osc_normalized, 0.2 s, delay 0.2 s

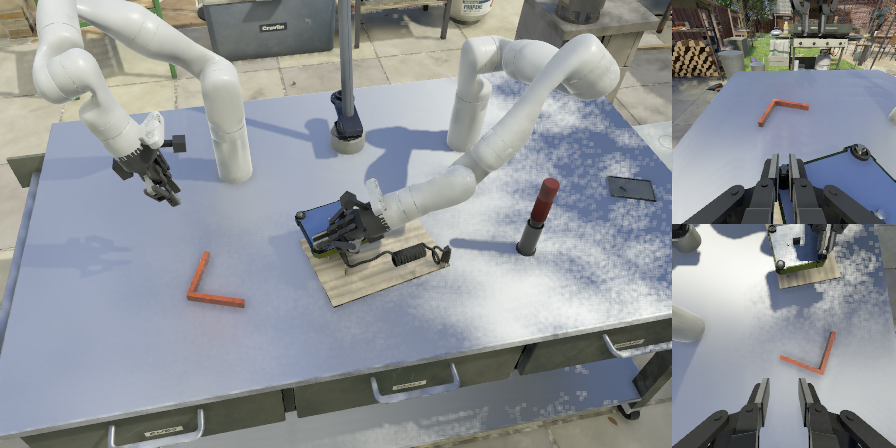R 360 -457 241, -1 35 -94, 100 0 -1, 31. L 457 -151 129, -8 -88 -46, -100 8 1, 10. Camera 1248 -285 1064, -66 13 -74, 20 98 0

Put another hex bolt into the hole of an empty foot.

[0.000, 0.000, 0.000, 0.000, 0.000, 0.000, 0.27, -0.001, -0.007, -0.007, 0.000, 0.000, 0.000, 0.86]
